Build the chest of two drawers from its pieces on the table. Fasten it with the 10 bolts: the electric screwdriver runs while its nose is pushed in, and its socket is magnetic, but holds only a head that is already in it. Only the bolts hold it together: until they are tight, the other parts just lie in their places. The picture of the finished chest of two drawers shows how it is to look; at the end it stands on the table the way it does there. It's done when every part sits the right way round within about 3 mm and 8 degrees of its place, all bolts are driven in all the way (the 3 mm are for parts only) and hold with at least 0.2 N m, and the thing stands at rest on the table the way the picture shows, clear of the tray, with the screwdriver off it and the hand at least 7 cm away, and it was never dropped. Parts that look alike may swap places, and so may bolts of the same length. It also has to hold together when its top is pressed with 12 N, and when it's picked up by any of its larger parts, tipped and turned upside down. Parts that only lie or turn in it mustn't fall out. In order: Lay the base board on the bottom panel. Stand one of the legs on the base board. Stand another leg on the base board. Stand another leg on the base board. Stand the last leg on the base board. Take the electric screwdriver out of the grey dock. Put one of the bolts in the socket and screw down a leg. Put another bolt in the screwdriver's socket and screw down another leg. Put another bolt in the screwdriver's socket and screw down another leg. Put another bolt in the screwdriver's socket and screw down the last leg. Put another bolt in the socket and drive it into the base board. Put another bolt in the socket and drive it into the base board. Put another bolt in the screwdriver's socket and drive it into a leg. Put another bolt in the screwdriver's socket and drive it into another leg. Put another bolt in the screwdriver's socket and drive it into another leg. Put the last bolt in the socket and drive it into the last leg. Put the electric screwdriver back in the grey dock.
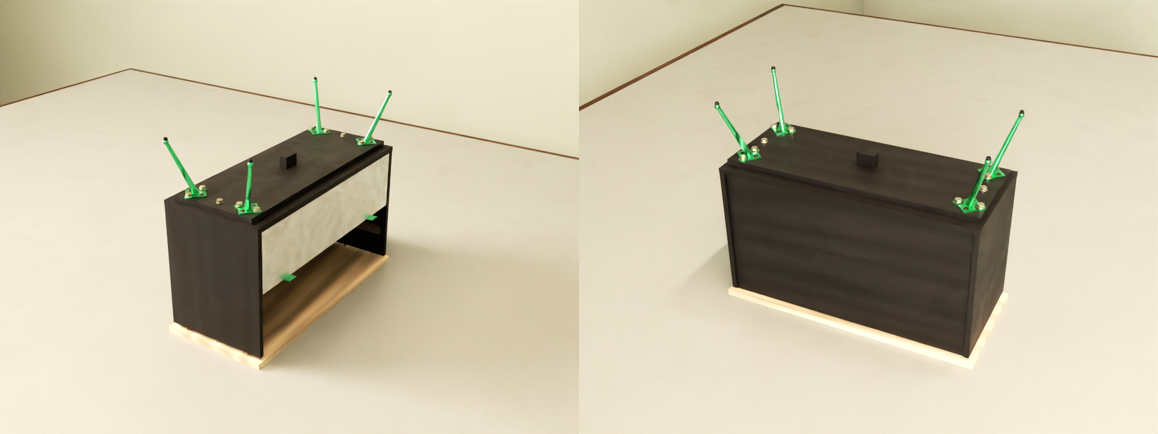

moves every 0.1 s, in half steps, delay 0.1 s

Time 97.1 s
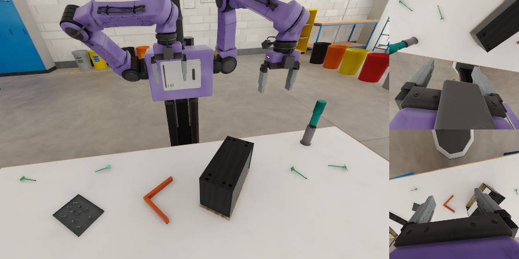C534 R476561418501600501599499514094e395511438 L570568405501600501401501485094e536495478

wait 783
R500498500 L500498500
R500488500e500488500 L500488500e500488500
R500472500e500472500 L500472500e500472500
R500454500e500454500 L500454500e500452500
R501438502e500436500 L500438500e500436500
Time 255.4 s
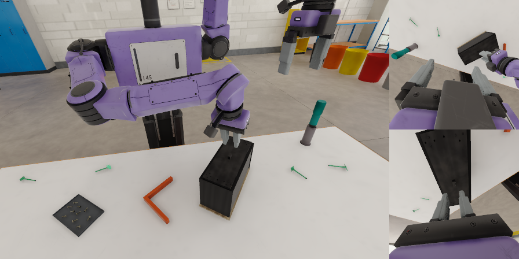C534 R526595363515596523413502550026e435551354 L567541371500600502405501468094e521467436

L512538517513498506500e564502507
L516548520515498507500e584506508
L521556522518500508500e603512510
L525564523520500508500e619522512
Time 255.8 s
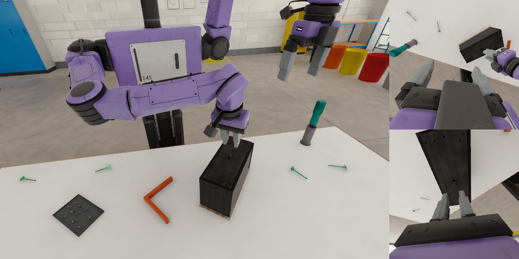C534 R526595363515596523413502550026e435551354 L570548373496599510406500467094e533468437

L532568523517498507500e631534516
L537572519514498503500e638548523
L541572515509496501500e641562530
L548572508504494499500e640574535
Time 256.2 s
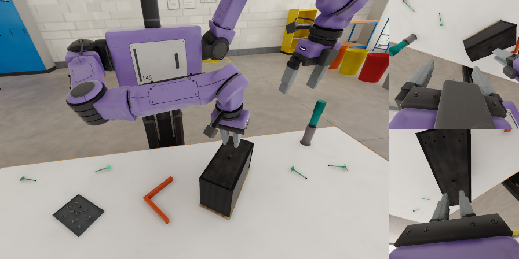C534 R526595362515596523413502550026e435551354 L574558376494598518406500467094e548472439

L554570504497490497500e636586540
L559566500492484495500e624594544
L563562497487480492500e611602549
L566558495484476491500e597604552
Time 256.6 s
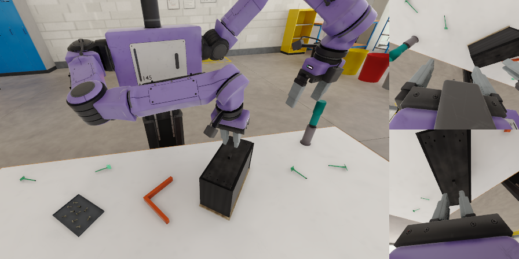C534 R526595362515596523413502550026e435551354 L582568377494598517408501461094e569484444

L566552495483474489500e582602551
L565546498483474489500e566596548
L559538500484474491500e550584546
L552530503485476493500e538572541
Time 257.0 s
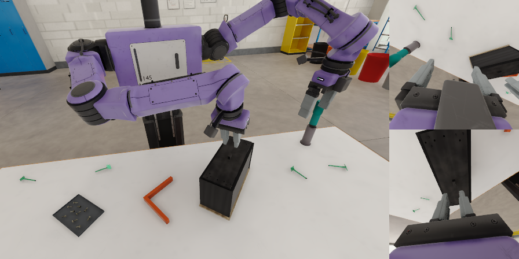C534 R526595363515596523413502550026e435551354 L593577376497600508414502449094e583500452

L540524505489480493500e527556533
L529516502492486495500
hold
L506504500
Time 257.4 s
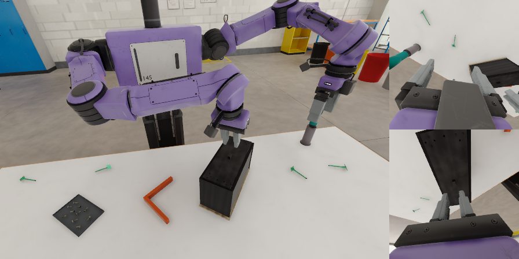C534 R526595363515596523413502550026e435551354 L599580376500600501420501440094e589510457

hold
hold
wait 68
L500506500500500500494
L499526503
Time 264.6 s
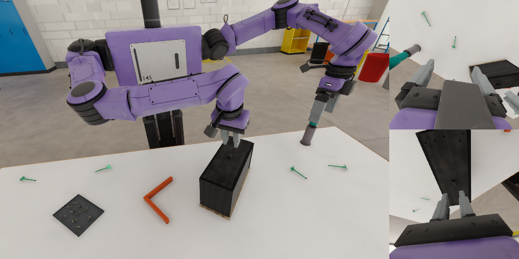C534 R526595363515596523413502550026e435551354 L600581376501600501420501440094e589511458

L499552503500500500485
L501580502e509526488
L500600500500500500478
L499612498
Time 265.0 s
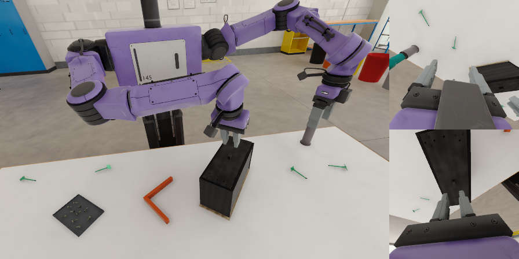C534 R526595363515596523413502550026e435551354 L600589377501600501420501440068e590512457

L497620499500500500490
L497624499e508532463
L497628499500500500489
L498628501
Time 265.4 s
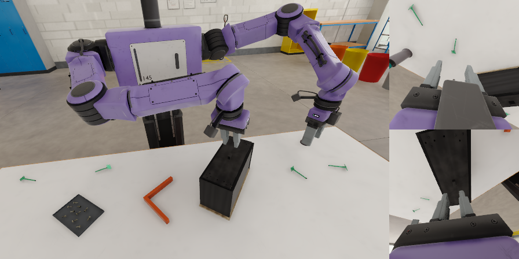C534 R526595363515596523413502550026e435551354 L599610376500600502420501439047e591518450

L498626501497500499493
L499618503e499542456
L501606502
L501586502
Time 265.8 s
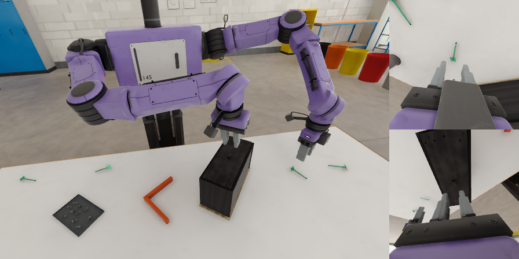C534 R526595362515596523413502550026e435551354 L599627376500600502420501439040e591522444

L502562499
L500538500
L500518500
hold
